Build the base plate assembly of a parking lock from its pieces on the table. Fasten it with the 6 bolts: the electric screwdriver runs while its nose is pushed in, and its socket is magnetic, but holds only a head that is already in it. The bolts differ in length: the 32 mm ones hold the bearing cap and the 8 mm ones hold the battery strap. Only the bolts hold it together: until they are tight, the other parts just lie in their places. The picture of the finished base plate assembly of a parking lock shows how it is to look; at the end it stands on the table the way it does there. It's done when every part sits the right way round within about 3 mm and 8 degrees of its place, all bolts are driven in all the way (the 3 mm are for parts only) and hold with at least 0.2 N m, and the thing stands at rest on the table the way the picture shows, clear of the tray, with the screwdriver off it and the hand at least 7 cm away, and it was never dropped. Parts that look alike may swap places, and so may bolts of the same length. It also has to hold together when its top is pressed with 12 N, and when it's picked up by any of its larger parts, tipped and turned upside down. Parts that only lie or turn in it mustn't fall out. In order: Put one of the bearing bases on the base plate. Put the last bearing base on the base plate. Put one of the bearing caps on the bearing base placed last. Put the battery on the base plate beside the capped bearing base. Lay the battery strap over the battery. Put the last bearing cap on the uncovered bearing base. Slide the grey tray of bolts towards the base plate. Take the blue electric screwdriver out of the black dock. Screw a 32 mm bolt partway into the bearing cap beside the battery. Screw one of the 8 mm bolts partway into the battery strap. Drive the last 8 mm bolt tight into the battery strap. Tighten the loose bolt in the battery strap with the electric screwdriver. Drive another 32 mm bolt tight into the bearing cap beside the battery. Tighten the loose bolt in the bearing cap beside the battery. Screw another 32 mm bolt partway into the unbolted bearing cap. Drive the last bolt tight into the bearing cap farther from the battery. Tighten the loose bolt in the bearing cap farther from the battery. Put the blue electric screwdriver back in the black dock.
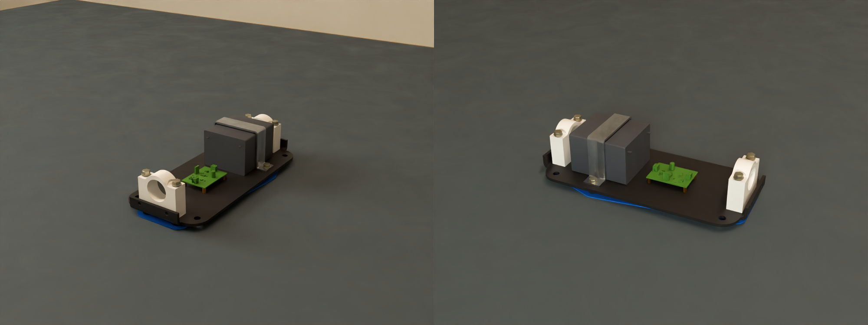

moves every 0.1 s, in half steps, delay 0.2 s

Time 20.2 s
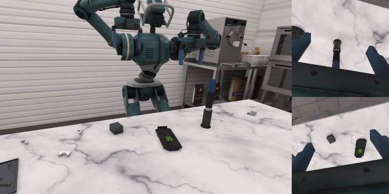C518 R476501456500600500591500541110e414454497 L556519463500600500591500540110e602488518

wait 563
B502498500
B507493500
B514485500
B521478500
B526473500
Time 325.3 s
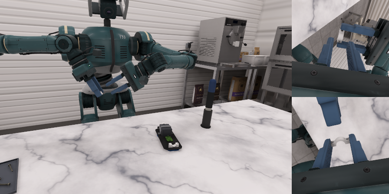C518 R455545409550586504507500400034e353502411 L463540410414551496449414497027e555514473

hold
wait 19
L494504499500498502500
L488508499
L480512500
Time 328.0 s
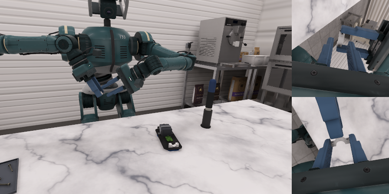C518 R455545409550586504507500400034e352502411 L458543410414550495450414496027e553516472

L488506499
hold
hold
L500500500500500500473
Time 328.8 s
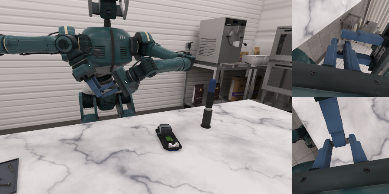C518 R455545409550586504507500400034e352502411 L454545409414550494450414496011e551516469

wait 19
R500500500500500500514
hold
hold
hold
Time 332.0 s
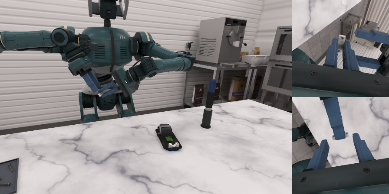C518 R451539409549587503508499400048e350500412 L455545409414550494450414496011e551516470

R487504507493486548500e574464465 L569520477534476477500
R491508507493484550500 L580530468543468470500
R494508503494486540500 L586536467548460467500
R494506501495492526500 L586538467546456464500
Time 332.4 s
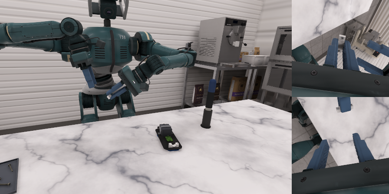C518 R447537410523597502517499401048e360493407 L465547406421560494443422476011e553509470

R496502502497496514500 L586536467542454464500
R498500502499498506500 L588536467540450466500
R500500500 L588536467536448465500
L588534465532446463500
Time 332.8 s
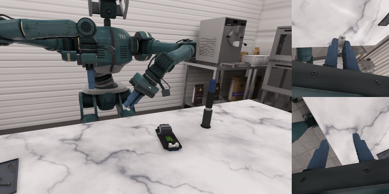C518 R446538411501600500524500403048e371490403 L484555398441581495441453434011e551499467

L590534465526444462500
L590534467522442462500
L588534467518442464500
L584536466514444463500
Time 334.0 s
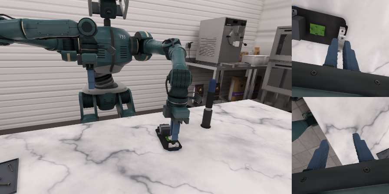C518 R446538411500600500524500403048e372490403 L527576382499600501517502401011e530500453

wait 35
L504506500498498500500
L506512503498496500500
L506518503
L502520500498498500500
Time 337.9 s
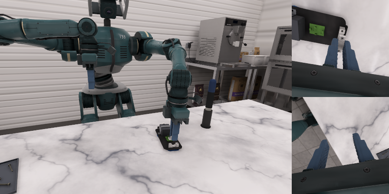C518 R446538411500600500524500403048e372490403 L527577382499600500518501402011e531501454

L500516500
L500510502
L500506500
L500504500
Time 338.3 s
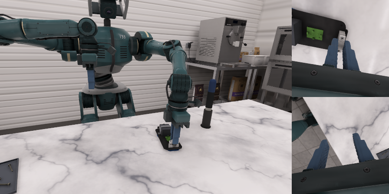C518 R446538411500600500524500403048e372490403 L527580382499600500519500402011e531502454

L500502500
L500502500
hold
hold
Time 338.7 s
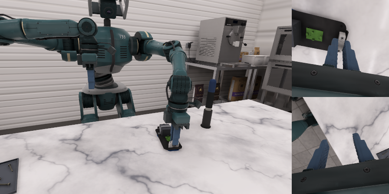C518 R446538411500600500524500403048e372490403 L528581382499600499519500402011e531503454

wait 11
L500502500500500500514
L500502500500500500510
hold
hold
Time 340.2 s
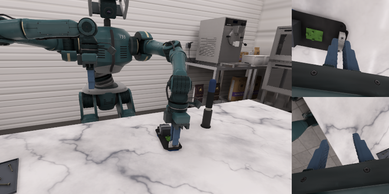C518 R446538411500600500524500403048e372490403 L527581382499600499519500402016e531503454

L500496500
L500488500
L502478500
L500464500
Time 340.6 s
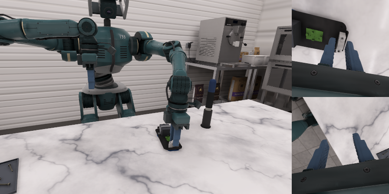C518 R446538411500600500524500403048e372490403 L527581382499600500519500402021e531503454

L500456500
L500462500
L502476500
hold
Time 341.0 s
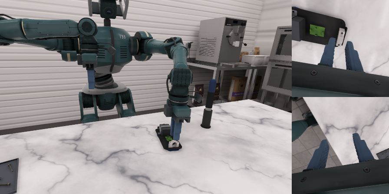C518 R446538411500600500524500403048e372490403 L527573382499600499519499402021e533497455

L500498500
hold
hold
hold
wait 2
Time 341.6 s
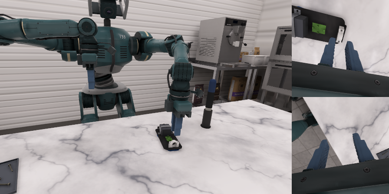C518 R446538411500600500524500403048e372490403 L528571382499600499519500402021e533496455

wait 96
R498502496500502500540
R491506487500506500540
R481514474500514500540
R468520457500522500540
R460526440500530500540
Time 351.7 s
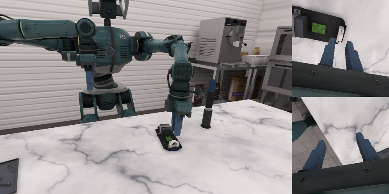C518 R445539409500600500521500402064e371490403 L528571382499600499519500402021e533496455

R455530427500536500532
R452532423500538500500
R450532422500538500500
R450532422498538500500
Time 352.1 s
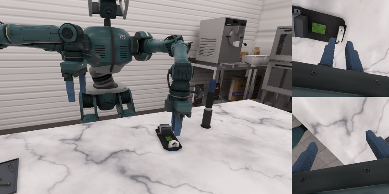C518 R436545395500600500497500400100e362494406 L528571382499600499519500402021e533496455

R450530422498538500500e479506510
R450530422500538500500
R450532422500538500500
R450534422498538502500
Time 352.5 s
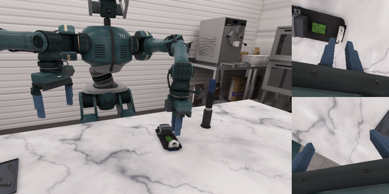C518 R423553375501600500464501407110e355497409 L528571382499600499519499402021e533496455

R452532423498538500500
R451532425500538500500
R449530424498538500500
R451532427498538500500
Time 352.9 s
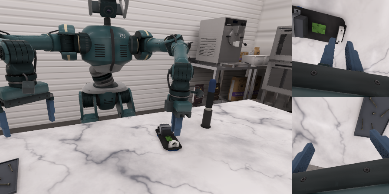C518 R413559360501600500441501419110e355499409 L528571382499600499519500402021e533496455

R457532431498534500500
R466534442500528502500
R478534460500520500500
R488532477498510500500
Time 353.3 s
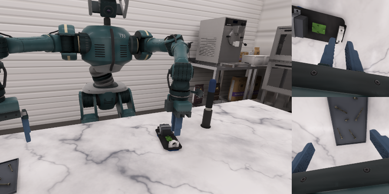C518 R401568343500600500420500440110e361503406 L528571382499600499519500402021e533496455

R497522492
R502514498
hold
hold
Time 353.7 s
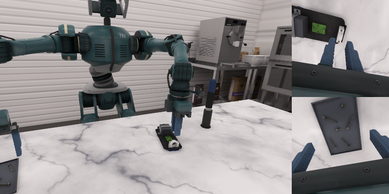C518 R400573340500600500417500444110e363506405 L528571382499600499519500402021e533496455

hold
hold
R500500500500502500500
hold
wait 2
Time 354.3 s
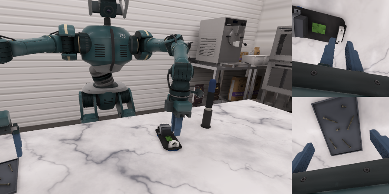C518 R400573340500600499417500444110e364506405 L528571382499600499519500402021e533496455

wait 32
R500504500
R498510500
R498520500
R498528500
R498534500
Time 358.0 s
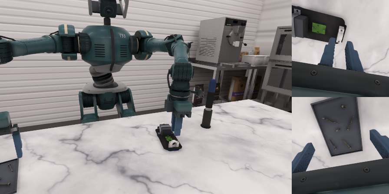C518 R400575340500600499417500444110e364507405 L528571382499600499519500402021e533496455

R498534500
R500532500
R500528500
R500524500
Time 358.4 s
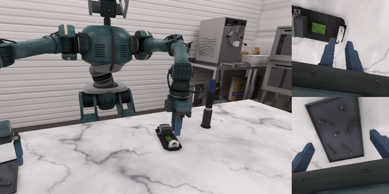C518 R399582340500600500417500444110e365510405 L528571382499600499519500402021e533496455

R500520500
R500514500
R500508500
R500504500
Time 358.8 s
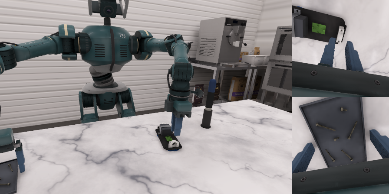C518 R399587340500600500417500444110e367512405 L528571382499600499519500402021e533496455

hold
R500500500500500500460
R500500500500500500460
R500500500500500500460
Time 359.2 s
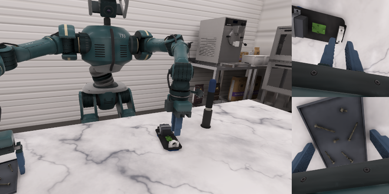C518 R399588340500600499417500444110e367512405 L528571382499600499519500402021e533496455

R500500500500500500460
R500500500500500500490
R500500500500500500490
R500500500500500500490
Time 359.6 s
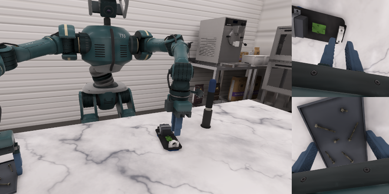C518 R399588340500600500417500444096e367512405 L528571382499600499519500402021e533496455

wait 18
R502500504500502500500
R505500509500504500500
R512498517500508500500
R519498526500510500500
R530500537502512500500
R536500544502518500500
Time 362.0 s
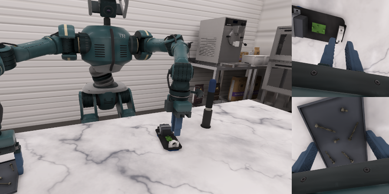C518 R400588341500600499415500447096e365512406 L528571382499600500519500402021e533496455

R541500550502520500500
R545500555502522500500
R550500557502520500500
R551500555500522498500
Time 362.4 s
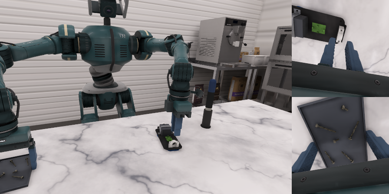C518 R407588351500600499408500461096e361511407 L528571382499600500519500402021e533496455

R548500557502522498500
R548498559502524500500
R547498555500524502500
R549498555500522498500
